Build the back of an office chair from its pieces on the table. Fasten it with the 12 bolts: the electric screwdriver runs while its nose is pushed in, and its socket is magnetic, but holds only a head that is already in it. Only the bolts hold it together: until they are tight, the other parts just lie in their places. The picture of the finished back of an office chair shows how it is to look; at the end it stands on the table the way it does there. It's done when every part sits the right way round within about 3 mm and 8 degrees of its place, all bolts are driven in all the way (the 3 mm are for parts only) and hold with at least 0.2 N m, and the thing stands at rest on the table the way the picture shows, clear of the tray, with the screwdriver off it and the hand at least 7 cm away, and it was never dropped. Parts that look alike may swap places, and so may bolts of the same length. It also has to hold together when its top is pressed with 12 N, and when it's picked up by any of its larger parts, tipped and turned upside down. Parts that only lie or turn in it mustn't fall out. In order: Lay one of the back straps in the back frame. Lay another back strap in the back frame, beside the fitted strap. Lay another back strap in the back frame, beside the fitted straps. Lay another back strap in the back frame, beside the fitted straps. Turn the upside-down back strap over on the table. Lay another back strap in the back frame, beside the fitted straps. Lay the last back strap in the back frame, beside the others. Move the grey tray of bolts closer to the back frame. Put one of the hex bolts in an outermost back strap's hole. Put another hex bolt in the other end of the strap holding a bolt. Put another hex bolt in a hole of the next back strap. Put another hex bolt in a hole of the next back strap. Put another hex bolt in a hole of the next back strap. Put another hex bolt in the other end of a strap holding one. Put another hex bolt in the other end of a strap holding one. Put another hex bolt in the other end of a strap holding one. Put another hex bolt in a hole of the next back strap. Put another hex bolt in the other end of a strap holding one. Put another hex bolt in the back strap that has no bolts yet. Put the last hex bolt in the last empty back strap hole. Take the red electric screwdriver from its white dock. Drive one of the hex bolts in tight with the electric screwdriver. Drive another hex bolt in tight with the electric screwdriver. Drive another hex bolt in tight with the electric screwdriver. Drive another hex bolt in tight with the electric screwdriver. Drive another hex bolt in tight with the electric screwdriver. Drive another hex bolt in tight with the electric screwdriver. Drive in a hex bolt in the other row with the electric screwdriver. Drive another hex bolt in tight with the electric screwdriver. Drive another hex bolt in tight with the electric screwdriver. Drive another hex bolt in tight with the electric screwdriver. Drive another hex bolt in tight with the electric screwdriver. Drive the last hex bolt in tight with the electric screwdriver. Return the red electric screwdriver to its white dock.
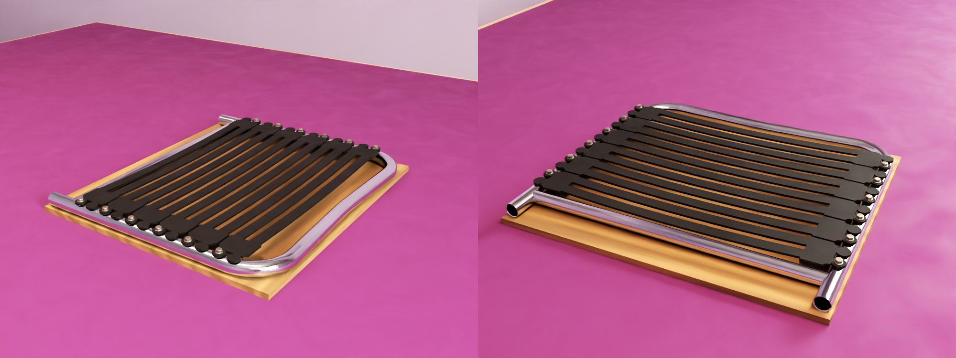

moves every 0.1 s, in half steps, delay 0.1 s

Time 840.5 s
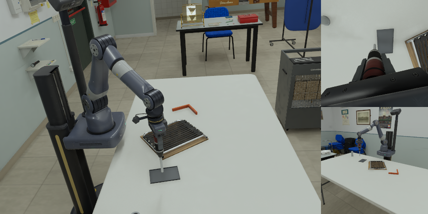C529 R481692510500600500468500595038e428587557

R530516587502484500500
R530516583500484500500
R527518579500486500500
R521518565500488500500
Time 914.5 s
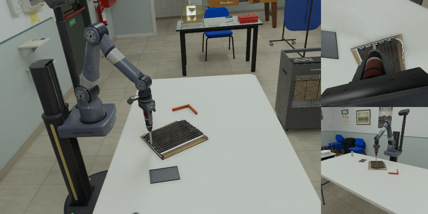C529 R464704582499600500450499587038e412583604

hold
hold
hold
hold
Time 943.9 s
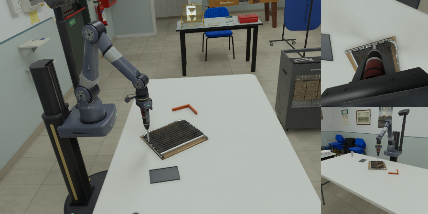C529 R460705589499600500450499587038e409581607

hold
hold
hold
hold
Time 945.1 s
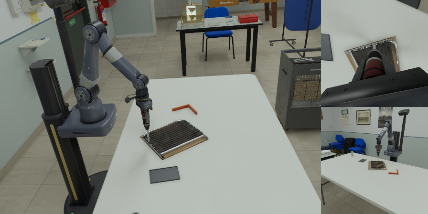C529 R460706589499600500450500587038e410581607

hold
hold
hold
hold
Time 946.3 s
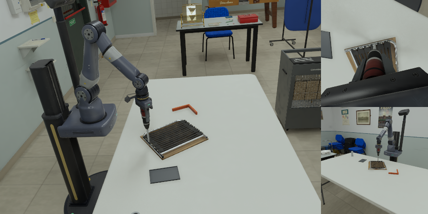C529 R459704589499600500446500584038e408581608

hold
hold
hold
R500496500
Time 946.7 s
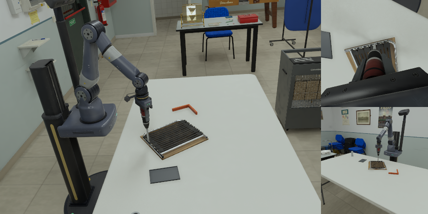C529 R459704589499600500446500584038e408581608

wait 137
R498494500500504500500
R498490502500510500500
R486488505502508494500
R472488509505504488500
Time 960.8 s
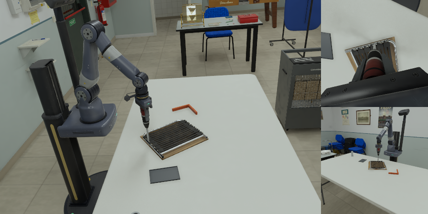C529 R459703589499600500449500586038e407580608

R460492512509500486500
R458496512509500486500
R470500511506500490500
R484500511
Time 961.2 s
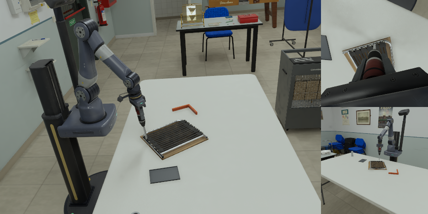C529 R452702592509599506450500587038e398577610

R494502506
R498504502
R500504500502500500500
hold
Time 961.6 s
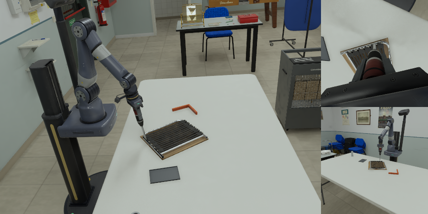C529 R450703593511599506450500587038e396577610

R498498500
R498498500
hold
hold
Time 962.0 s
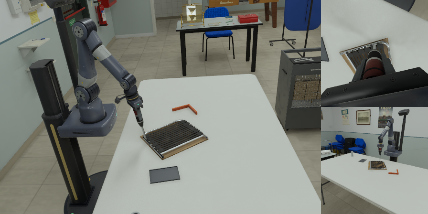C529 R450703594511599507450499587038e397577610

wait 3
R500498498
R502500498
hold
R500500500
hold
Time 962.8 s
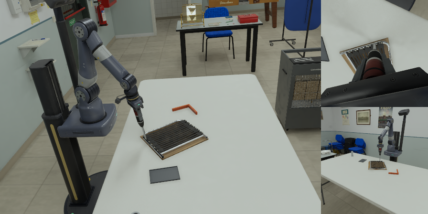C529 R450704593511599507450499587038e398578610

R500500500
hold
hold
R504498504498500504500
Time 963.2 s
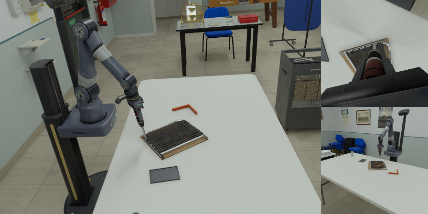C529 R451704593511599507450499587038e398578609

R510496508496500508500
R512496507494500508500
R514496507494500508500
R514496507494500510500
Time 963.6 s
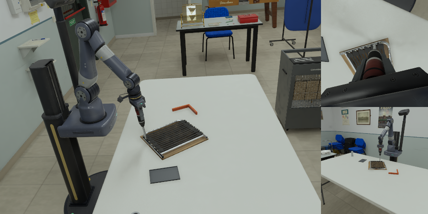C529 R452704595506600504450499587038e400578610

R512498507494500510500
R506498506
hold
R500498500500500500500
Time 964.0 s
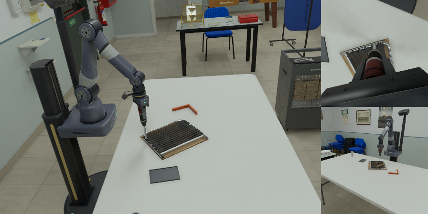C529 R455704596499600500450499587038e404579611

hold
hold
hold
hold
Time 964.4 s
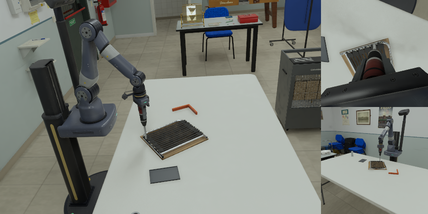C529 R455704596499600500450499587038e405579611

hold
hold
hold
hold
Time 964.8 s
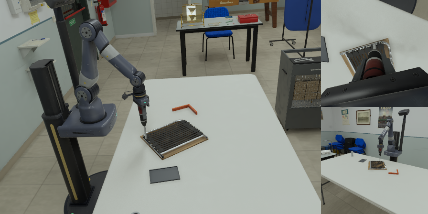C529 R455704596499600500450499587038e405579611

R500496502
R500498502
R500500500
R500502498
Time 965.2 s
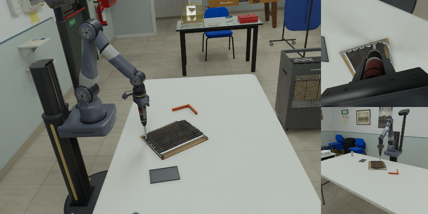C529 R455704596499600500450499587038e405579611

R498504500
R498506500
hold
R498504500
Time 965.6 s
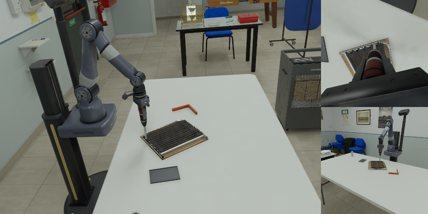C529 R455704596499600500450500587038e405579611

R498506500
hold
R498506498
hold
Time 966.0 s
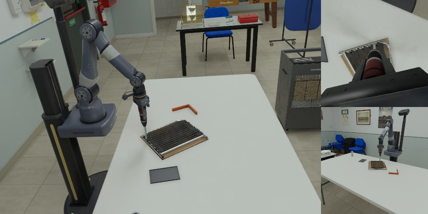C529 R455705597500600501450499587038e405579611

R496506500
hold
hold
R498506500
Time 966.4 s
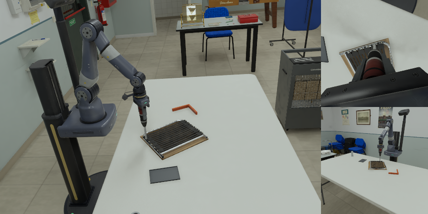C529 R455705596499600500450500587038e406580611

hold
R498506500
hold
hold
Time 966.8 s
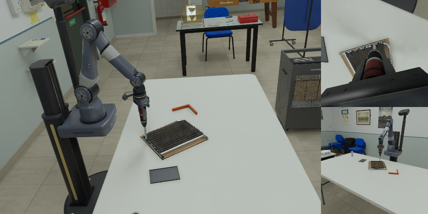C529 R455705596499600500450500587038e406580610

hold
hold
hold
hold
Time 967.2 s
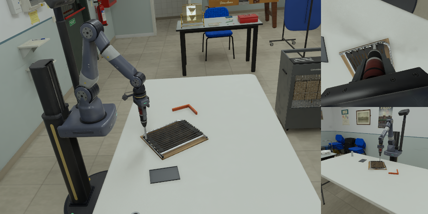C529 R455705596499600500450500587038e406580610

hold
R498506498
R498506500
hold
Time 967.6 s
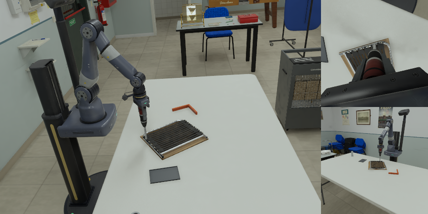C529 R455705596499600500450500587038e406580610

R498506500
R500506500
R500506500
R500506500
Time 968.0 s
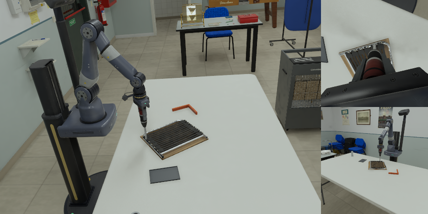C529 R455706596499600500450499587038e406580610

hold
hold
hold
hold
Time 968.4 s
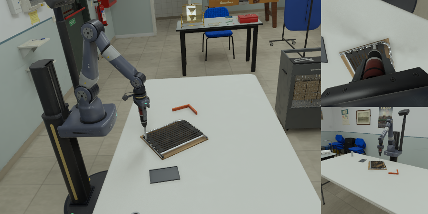C529 R455706596499600500450499587038e407580610

hold
hold
hold
hold
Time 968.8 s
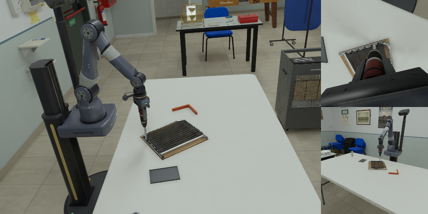C529 R455706596499600500450499587038e407580610

R500506500
R500504500
hold
hold
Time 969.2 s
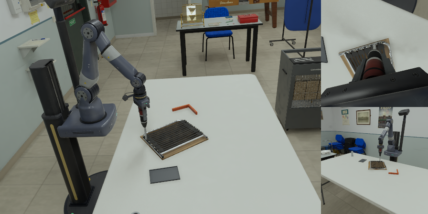C529 R455706596499600500450499587038e407580610

hold
hold
hold
hold
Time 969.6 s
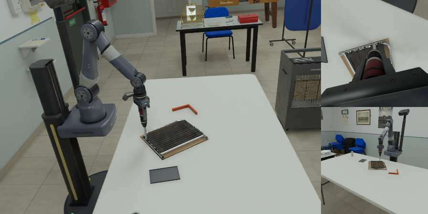C529 R455706596499600500450499587038e407580610

hold
hold
hold
hold
